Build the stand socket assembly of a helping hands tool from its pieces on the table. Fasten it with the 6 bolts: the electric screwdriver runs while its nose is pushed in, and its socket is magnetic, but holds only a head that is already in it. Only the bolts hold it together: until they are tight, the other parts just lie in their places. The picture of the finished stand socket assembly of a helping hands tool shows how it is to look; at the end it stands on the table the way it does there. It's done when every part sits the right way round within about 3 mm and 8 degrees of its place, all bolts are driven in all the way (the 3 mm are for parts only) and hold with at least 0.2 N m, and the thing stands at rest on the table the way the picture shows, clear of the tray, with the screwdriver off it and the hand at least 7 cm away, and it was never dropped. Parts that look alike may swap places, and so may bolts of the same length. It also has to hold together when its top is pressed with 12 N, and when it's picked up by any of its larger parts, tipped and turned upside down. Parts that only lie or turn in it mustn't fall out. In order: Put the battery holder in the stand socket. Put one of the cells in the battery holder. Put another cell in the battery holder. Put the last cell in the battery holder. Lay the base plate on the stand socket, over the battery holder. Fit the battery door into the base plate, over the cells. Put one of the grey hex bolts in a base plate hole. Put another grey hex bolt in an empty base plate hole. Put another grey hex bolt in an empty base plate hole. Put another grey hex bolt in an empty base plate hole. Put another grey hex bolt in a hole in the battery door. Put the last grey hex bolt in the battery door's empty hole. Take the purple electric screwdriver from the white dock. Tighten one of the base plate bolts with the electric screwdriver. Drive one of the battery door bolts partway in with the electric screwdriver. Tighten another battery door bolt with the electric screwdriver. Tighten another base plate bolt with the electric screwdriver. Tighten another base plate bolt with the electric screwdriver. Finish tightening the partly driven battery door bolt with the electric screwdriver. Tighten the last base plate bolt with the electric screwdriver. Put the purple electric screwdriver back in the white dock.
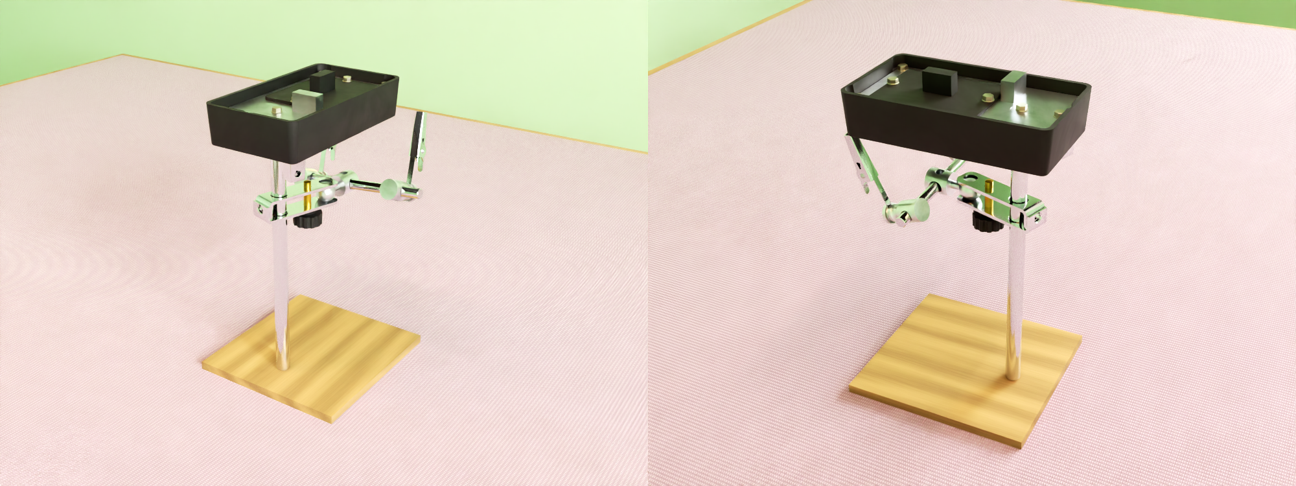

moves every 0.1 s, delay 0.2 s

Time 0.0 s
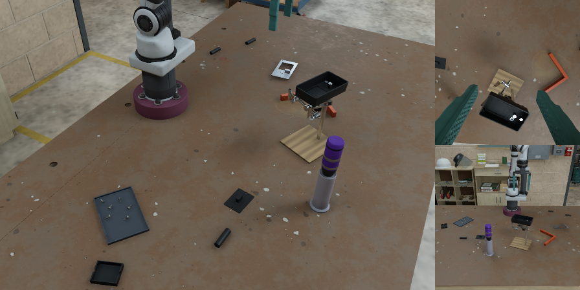C541 R538610487500600500548500587080

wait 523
R499502498500501500492
R494508490500504500500
R489515481500507499500
R484521472499509499500
R481526466499511499500
R479528462499513499500
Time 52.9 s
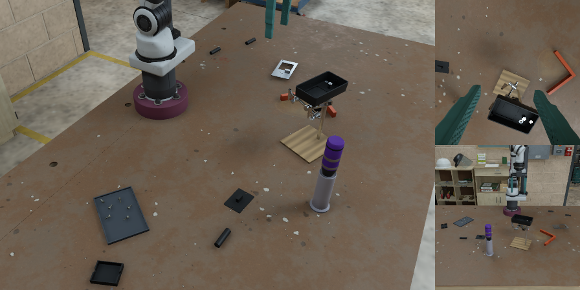C541 R534616479501600500556499583072

R478529461498514499500
R478529461498514499500
R478529460498514499500
R478529459497513499500
R478528459497513500500
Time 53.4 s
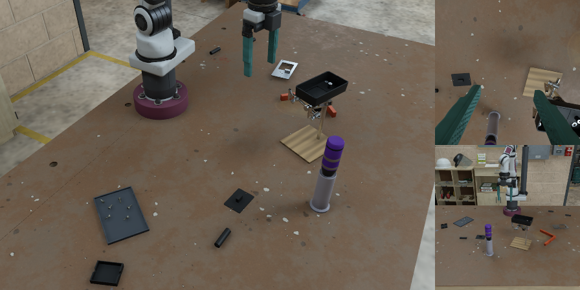C541 R523632459503600499575498567072

R476527458498513500500
R476526458498512500500
R475525457497512500500
R475525457497512500500
R474525458497511500500
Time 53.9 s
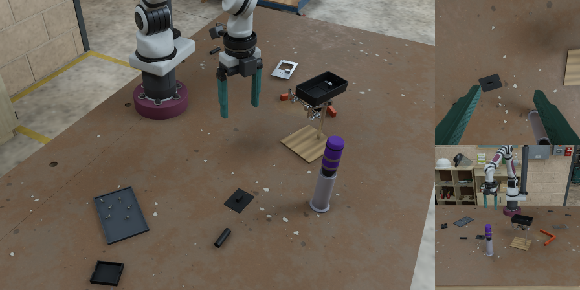C541 R511646438504600496588499548072

R472525458497511500500
R471524458497511500500
R470523458497511500500
R469523459497510500500
R468522460497510500500
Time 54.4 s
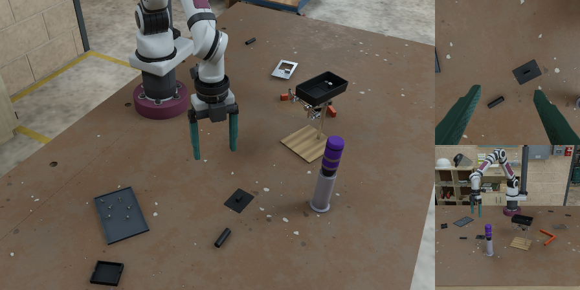C541 R497659416503600493596499529072

R467521461498510500500
R466520461498509500500
R464521462497509501500
R463521463497509501500
R462520464498509501500
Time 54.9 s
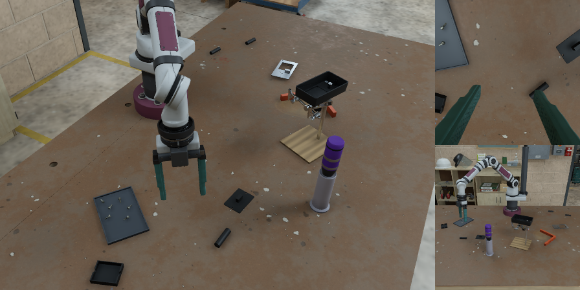C541 R479670396502600490599499512072

R462519464498508500500
R461519466497508500500
R460518467497508501500
R460517469498507501500
R463515472498506501500
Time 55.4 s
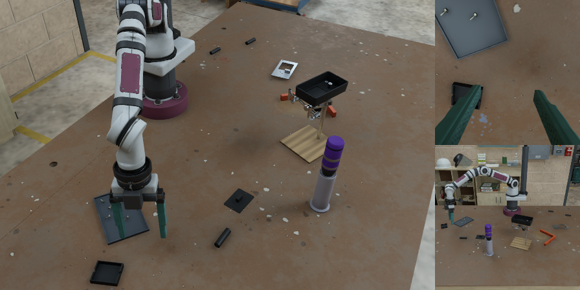C541 R459680378501599488600499497072

R470513478498505501500
R478510483498504501500
R485507488498503501500
R491505493499502500500
R496503496
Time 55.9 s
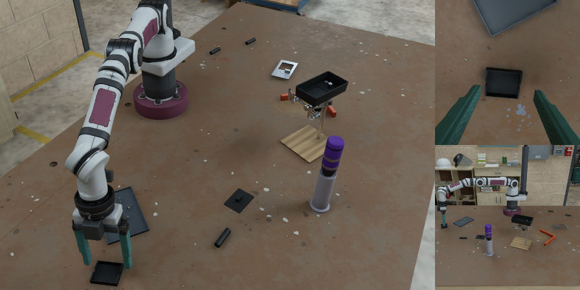C541 R445687368499599487599500488072

hold
hold
hold
hold
hold
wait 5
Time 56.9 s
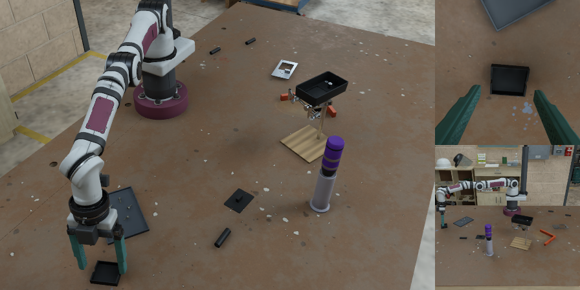C541 R444687367499599486599499488072

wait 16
R501503502
R502507504501500500500
R502510504
R501513503501500500500
R500512501
R500509500
R500505500
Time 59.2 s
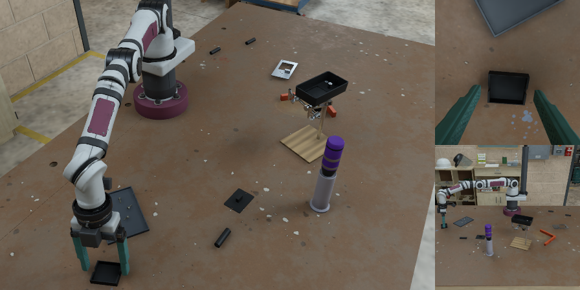C541 R445692369499599488599500488072

hold
hold
R500500500500500500497
hold
R500500500500500500497
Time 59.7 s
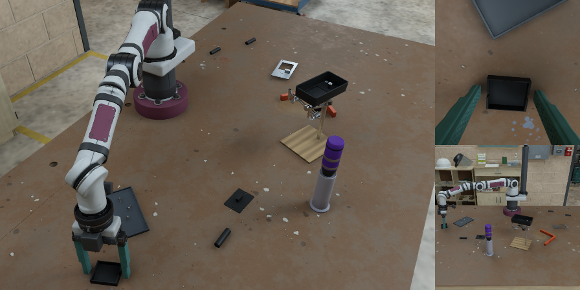C541 R445694369499599488599500488072

R500500500500500500497
hold
R500500500500500500497
hold
R500500500500500500497
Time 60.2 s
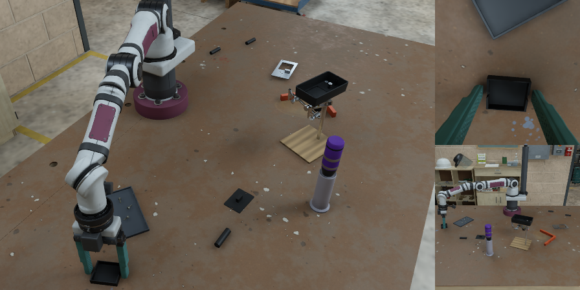C541 R445694369499599488599499488063

hold
R500500500500500500497
hold
R500500500500500500497
hold
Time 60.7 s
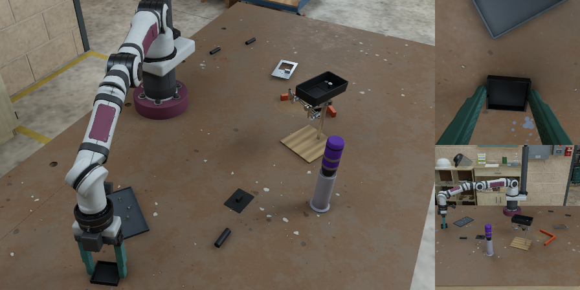C541 R445694369499599488599499488057

R500500500500500500497
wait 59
R500494500
R501483501
R507473504500499500500
R517468511500498500500
R527467518501496500500
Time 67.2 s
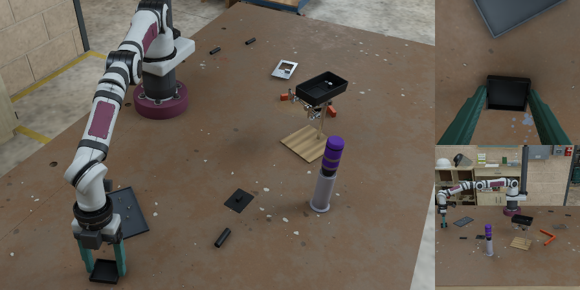C541 R445689369499599488599499488056

R535469523501496500500
R539472527501495500500
R540474531501495500500
R540476532501494500500
R540478533502494500500
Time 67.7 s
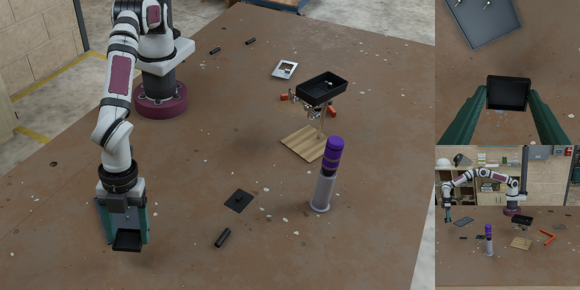C541 R464672381499599487600500496056

R540479534502494499500
R540480535501494499500
R539481536501493500500
R539481537502493500500
R539481537502493499500
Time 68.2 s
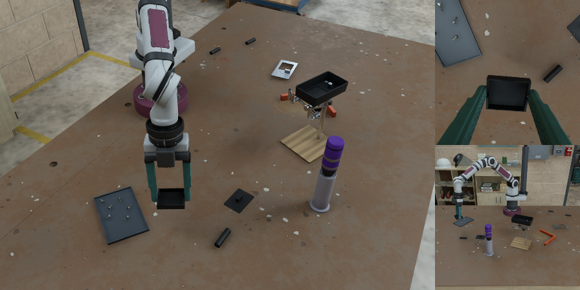C541 R482662397501599487600500506056

R539482537502492499500
R538482538501492500500
R538483538501492500500
R539483537502492499500
R539483537502491499500
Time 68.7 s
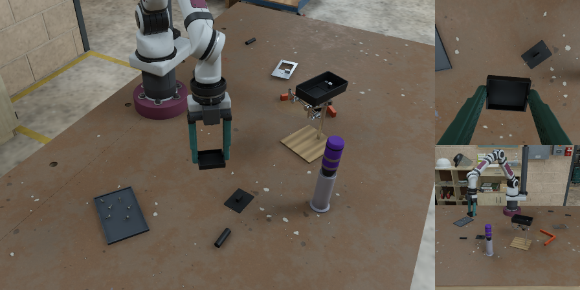C541 R502652417502599487598501519056

R539483537501491500500
R539484537501491500500
R541485536501491499500
R542485535501490499500
R542486535502490499500
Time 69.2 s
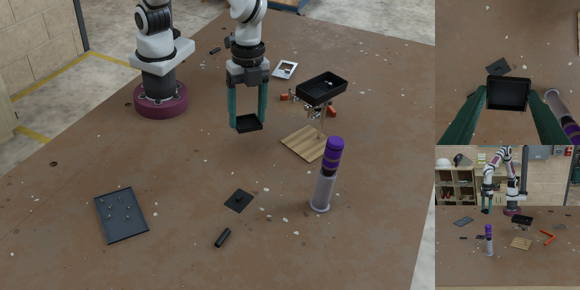C541 R522643436503599488594501535056

R543488535501490499500
R544490534501491499500
R544492534501491499500
R543494533501491499500
R541496530501492499500
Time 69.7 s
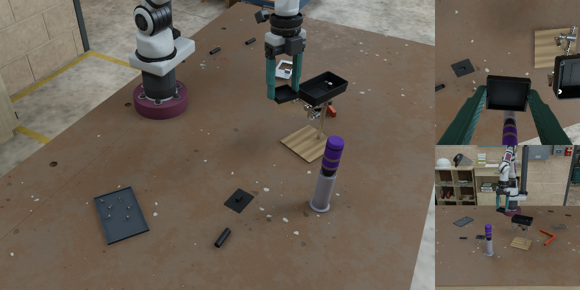C541 R543637454505599489587501550056

R537500527501493499500
R533505524501494499500
R525510518500495499500
R514515510
R506515504
